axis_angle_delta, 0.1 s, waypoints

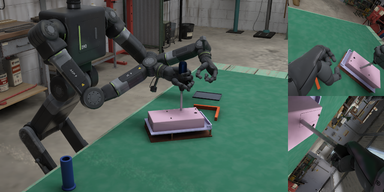R 562 23 216, 71 -70 -9, 70 71 -10, 0, tips 17 44 123, 24 51 125, 6 49 124, -10 38 74, -23 36 72. L 544 257 171, -18 -81 -56, -97 7 22, 8, tips 17 -30 107, 18 -63 108, 7 -44 74, -10 -40 66, -21 -39 59. Base. Camera 1081 -1256 719, -46 81 -37, 87 49 -1

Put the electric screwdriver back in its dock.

right position: -0.1 0.2 1.0; rotation: 0.91 0.16 -0.37 0.9; thumb: 0.1 0.6 -0.2; index: -0.2 -0.6 -0.2; middle: 0.0 -0.2 -0.1; ring: 0.0 0.3 -1.0; little: 0.2 0.2 -1.3
left position: 0.0 0.0 0.0; gripper: 0.8; thumb: 0.0 0.0 0.0; index: 0.0 0.0 0.0; middle: 0.0 0.0 -0.1; ring: 0.0 0.0 0.0; little: 0.0 0.0 0.0
base: 0.1 0.0 0.0
